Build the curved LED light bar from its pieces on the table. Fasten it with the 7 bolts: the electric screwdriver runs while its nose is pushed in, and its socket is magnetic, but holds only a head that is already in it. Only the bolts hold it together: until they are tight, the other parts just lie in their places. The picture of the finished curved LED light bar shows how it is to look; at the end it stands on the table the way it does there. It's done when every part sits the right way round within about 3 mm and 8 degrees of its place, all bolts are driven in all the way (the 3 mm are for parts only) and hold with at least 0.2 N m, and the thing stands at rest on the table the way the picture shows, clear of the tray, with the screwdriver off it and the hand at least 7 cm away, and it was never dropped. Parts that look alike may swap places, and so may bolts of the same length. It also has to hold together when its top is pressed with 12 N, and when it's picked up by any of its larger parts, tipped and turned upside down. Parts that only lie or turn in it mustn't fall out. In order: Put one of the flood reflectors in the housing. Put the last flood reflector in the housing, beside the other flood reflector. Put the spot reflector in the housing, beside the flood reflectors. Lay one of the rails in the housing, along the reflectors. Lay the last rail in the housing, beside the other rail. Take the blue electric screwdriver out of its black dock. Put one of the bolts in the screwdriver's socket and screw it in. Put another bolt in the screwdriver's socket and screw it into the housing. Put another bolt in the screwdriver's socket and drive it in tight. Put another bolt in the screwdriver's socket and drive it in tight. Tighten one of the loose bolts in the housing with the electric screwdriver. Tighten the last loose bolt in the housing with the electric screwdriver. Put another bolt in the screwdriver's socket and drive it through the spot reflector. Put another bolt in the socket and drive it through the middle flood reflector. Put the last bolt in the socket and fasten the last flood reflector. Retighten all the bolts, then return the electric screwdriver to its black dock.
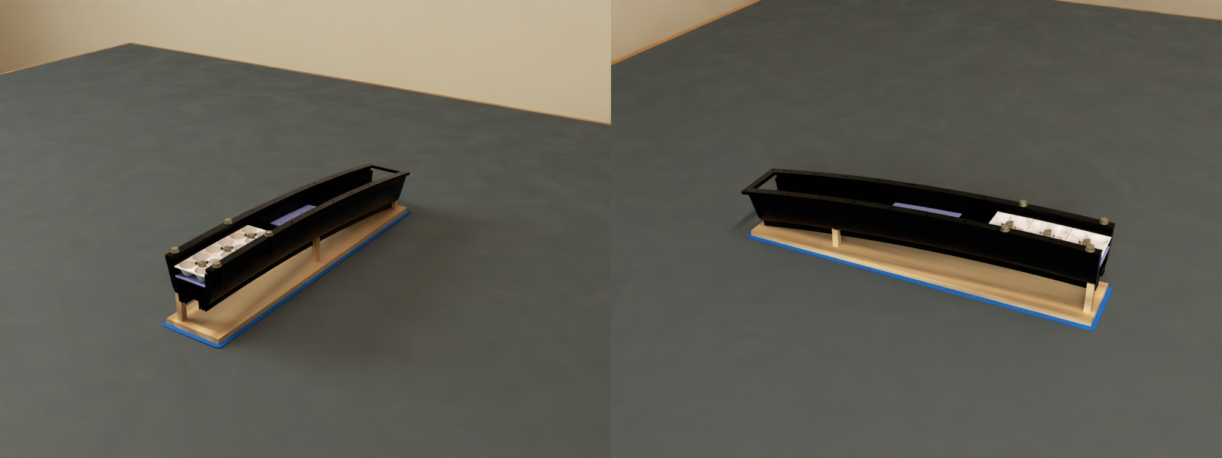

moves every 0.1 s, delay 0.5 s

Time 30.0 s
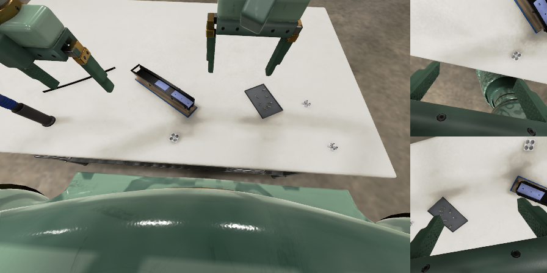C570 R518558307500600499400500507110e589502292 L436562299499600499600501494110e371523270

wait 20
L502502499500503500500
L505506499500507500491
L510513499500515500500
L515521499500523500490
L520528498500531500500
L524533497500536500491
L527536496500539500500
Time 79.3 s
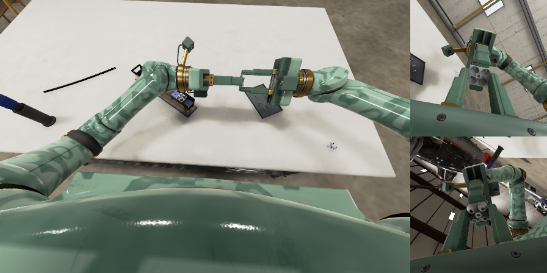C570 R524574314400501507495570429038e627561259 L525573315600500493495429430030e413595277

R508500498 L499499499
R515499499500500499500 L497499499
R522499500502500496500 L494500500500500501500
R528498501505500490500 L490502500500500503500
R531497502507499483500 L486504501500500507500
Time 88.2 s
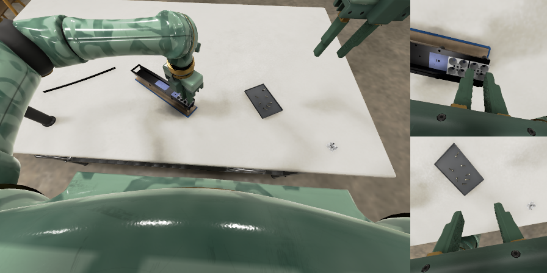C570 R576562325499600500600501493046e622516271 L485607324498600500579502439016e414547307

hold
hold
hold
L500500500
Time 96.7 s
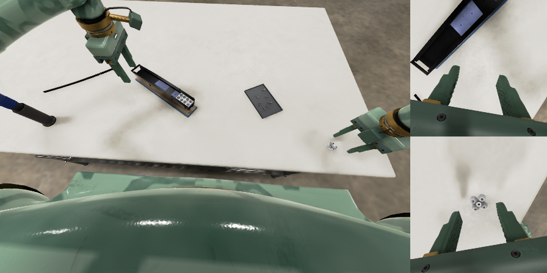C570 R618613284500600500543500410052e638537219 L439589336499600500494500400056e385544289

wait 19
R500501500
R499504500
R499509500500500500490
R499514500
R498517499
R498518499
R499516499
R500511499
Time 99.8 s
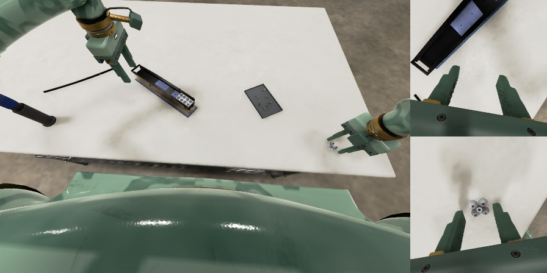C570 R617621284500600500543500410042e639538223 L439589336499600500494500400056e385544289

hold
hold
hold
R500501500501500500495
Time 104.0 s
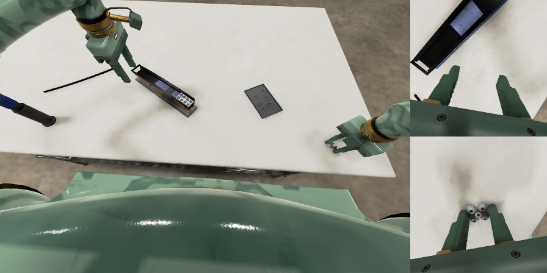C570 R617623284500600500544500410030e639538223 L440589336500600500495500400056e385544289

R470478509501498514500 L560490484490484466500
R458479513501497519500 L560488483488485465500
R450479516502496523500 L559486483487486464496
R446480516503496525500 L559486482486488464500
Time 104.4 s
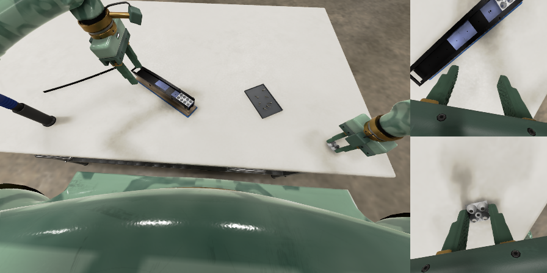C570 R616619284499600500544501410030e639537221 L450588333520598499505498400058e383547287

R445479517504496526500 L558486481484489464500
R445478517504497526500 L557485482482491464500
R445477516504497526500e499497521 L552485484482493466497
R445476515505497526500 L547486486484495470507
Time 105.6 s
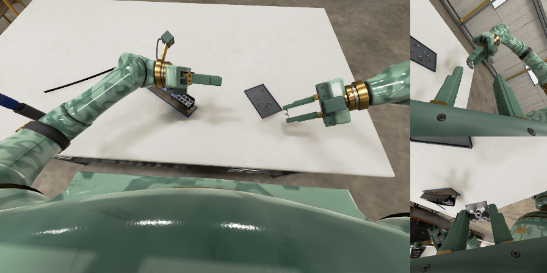C570 R556592303418557505530551420030e637538243 L513574315600504493498429429046e400587277

R467480511504501518500
R478487508503501513500
R487493505502501508500
hold
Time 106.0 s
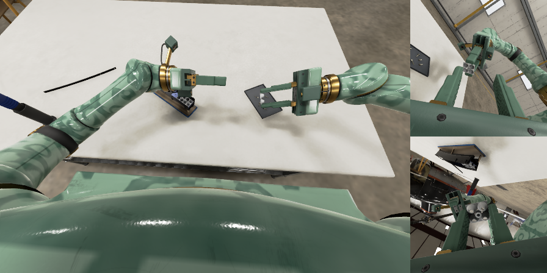C570 R535581310403524506511565425030e632545257 L514573315600501493496429430046e401588277

R498499500
L500499499
hold
hold
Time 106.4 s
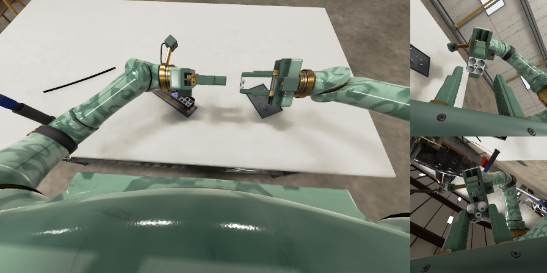C570 R523574314400502507496570429030e627553263 L514573315600501493496429430046e401588277

R500500500500500500505
hold
R500499499
R500499499
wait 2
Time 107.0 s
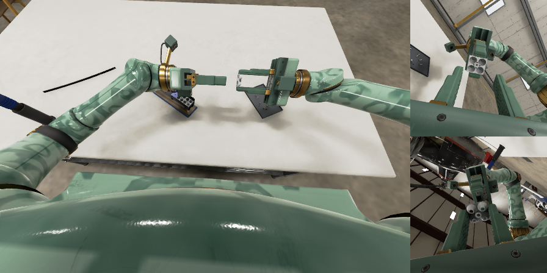C570 R522574315400500508494570429030e627553264 L514573315600501493496429430046e401588277

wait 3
L503500500
L506500501500501500496
L510500501
L513500501
L515500500499500500500
L514499500
L510499499
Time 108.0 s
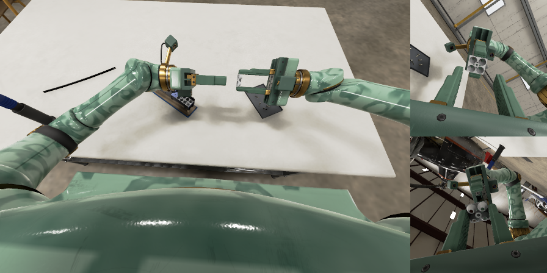C570 R522574315400500508494570429030e627553264 L515573315600501493496429430046e402588277

L506499499
L503500500
hold
hold
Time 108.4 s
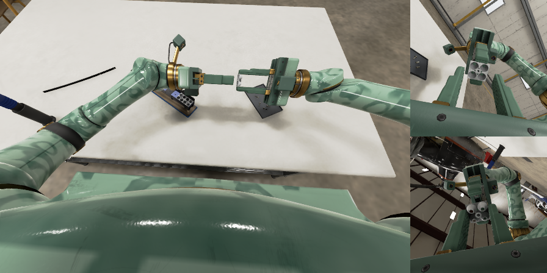C570 R522574315400500508494570429030e627553263 L520573315600501492495428430042e407589280

L500500499500500500489
hold
hold
hold
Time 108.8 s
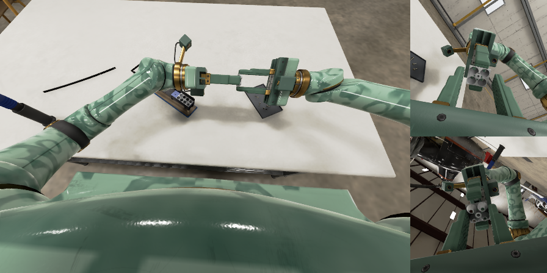C570 R522574315400500508494570429030e627553263 L523573315600501492495428430042e408589281

L500499500500500500495
hold
hold
hold
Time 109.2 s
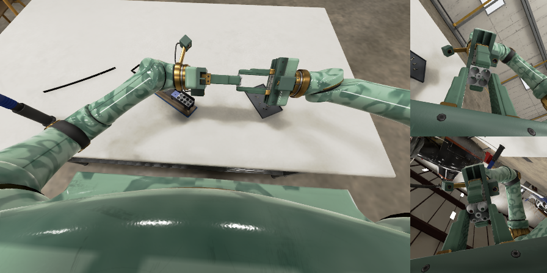C570 R522574315400500508494570429030e627553263 L523573315600501492495428430031e408589281

L500500500500500500495
hold
hold
hold
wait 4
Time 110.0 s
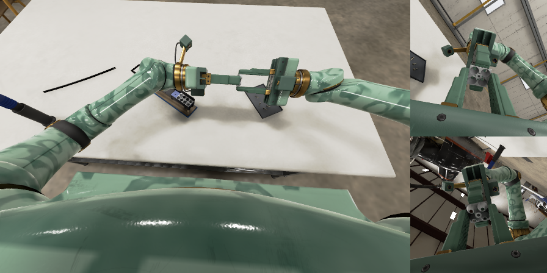C570 R522574315400500508494570429030e627553263 L523573315600501492495428430030e408589281

R500499499500499500516
hold
L500499499
hold
R501500499
R505500499
R511499498 L499500500
R518499498501500499500 L497500500
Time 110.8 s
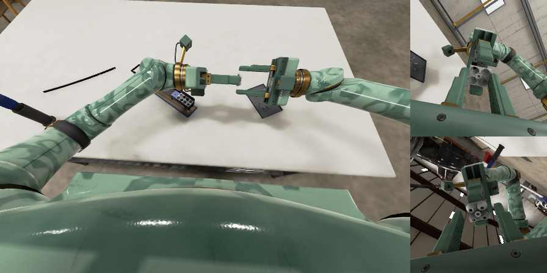C570 R522574315400500507495570429046e627553264 L523573315600501492495428430030e408589281

R523499498502500496500 L494500500500500501500
R529499498504500490500 L489501500500500503500
R532497497507499483500 L484504502500500507500
R532495495511497475500 L479510504500500514500
R531494495513495468500 L473516507499500523500
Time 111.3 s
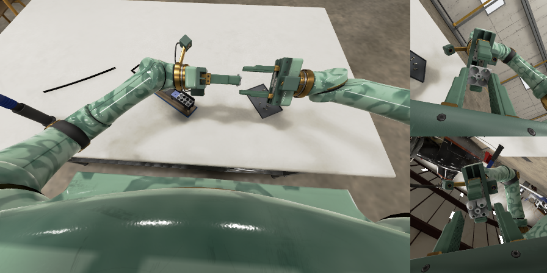C570 R528574314400501507496571429046e629552261 L522573316600501492496428431030e408589281

R532493494514493464500 L468522512498500531500
R534493495513491463500 L463527515498499537500
R536493494512489462500 L461528517499498540500
R537493494511487462500e497475504 L460527517499498541500
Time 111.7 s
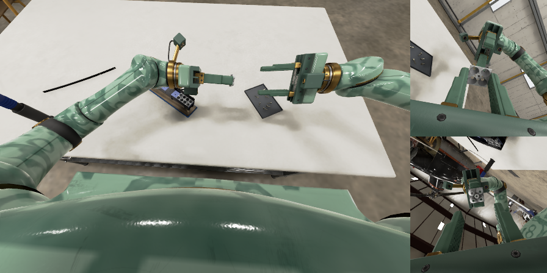C570 R539573313403522507513576436046e634542253 L516575317599512493503428431030e401584282

R538491493509486462500 L458525517499497542500e508458523
R538489493507485462500e493473512 L458523515500496541500
R538489494504484463500 L458524515500496540500e518468523
R535486494502484467500e489470513 L461519514501497538500
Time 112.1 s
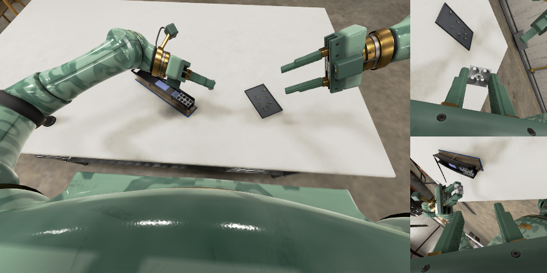C570 R554570311426567505558568455046e635531249 L502586322582558493539437433030e393563290

R530490494500486472500 L466518511501497533500
R523489497500489478500 L473509511502498526500
R513495496499494487500 L485506504501499515500
L496502501
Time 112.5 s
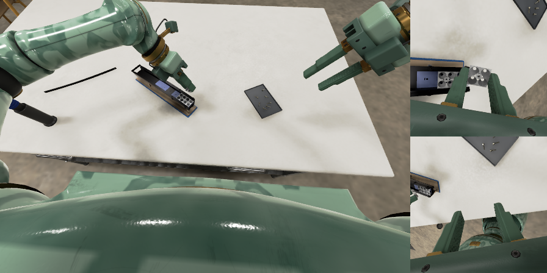C570 R572565308474597502595526481046e633522253 L481599331530595496573474437030e398547299

hold
hold
hold
hold
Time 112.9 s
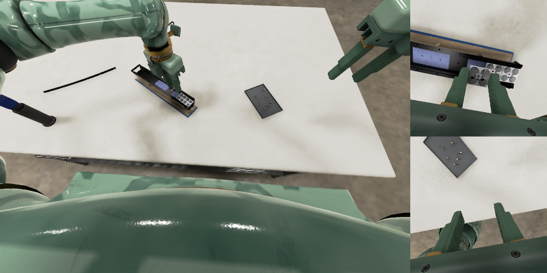C570 R580562307499600500600501493046e630514255 L472603334500600499579499439030e405540304

L500500499
hold
hold
hold
hold
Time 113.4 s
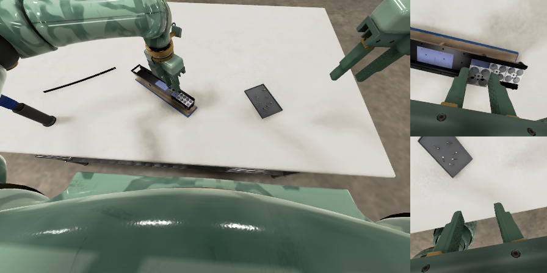C570 R580562307499600500600500493046e630513256 L472603334501600498579499439030e405540304

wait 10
L500501499499500499500
L500503498498500498500
L499506499497500496500
L498508501496500495500
L499510501496500495500
L500510500497500495500
L500508499498500496500
L500506499
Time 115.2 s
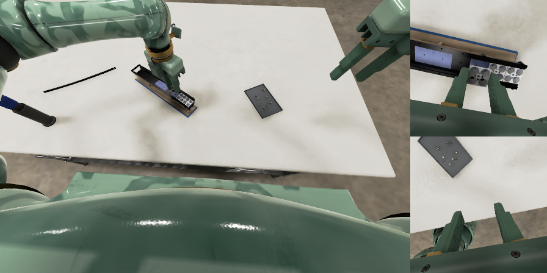C570 R580562307499600500600501493046e630513256 L472604333502600496579496439030e404542304

L500504500
L500502500
hold
L500500499500500500515
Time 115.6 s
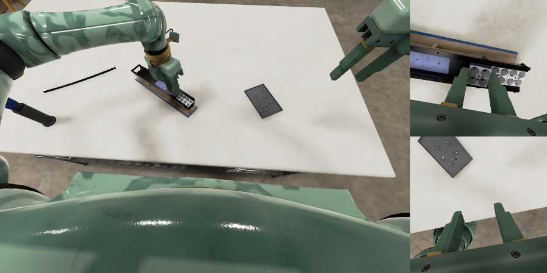C570 R580562307499600500600501493046e630513256 L472608334510599491578487439030e402546302

L500500499500500500504
hold
hold
L500499500
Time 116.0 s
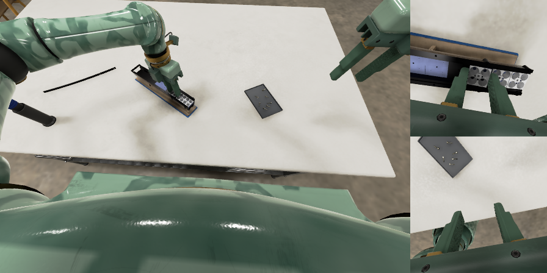C570 R580562307499600500600501493046e630513256 L472610334511599491578486439030e403547302

L500497500
L500494500500500501505
L500489500502500503500
L500484501504500505518
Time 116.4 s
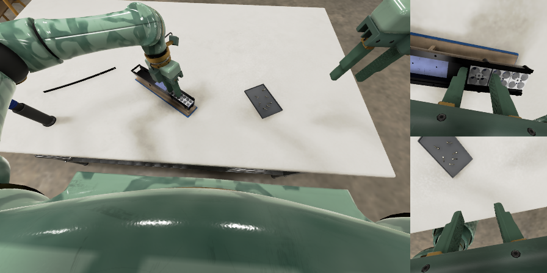C570 R580562307499600500600501493046e630513256 L472610334511599490578486439034e403547302

L499481501506500507500
L498481501506500508500
L499487500504500506500
hold
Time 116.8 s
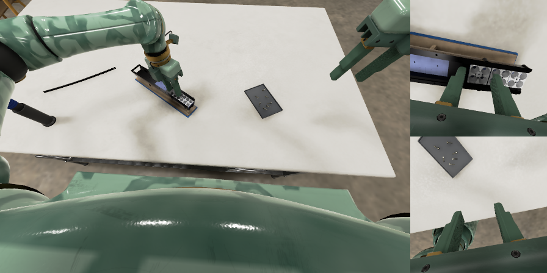C570 R580562307500600500600500493046e630513256 L472608334509599491578488439039e403545303

hold
hold
hold
hold
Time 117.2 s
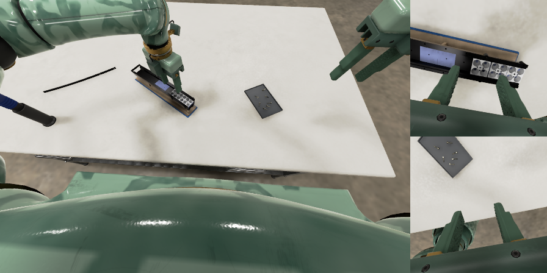C570 R580562307499600500600501493046e630513256 L471601335499600499579500439056e405539304

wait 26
B500501500
B500506500
B500514500
L498499500 B500524500
B500534501
B500543501
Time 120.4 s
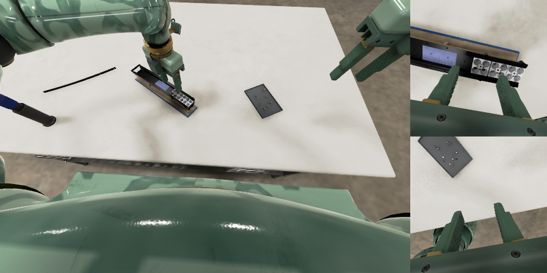C570 R580562307499600500600501493046e630513256 L471601335499600499579500439056e405538304

B500551500
B500557500
B500561501
B500565501
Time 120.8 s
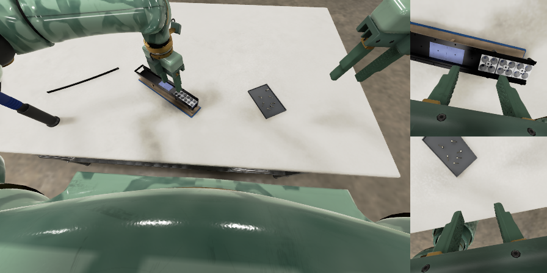C570 R580562307499600500600501493046e629513256 L471600335499600499579500439056e405538304

B500566501
B500566500
B500564500
B500561501
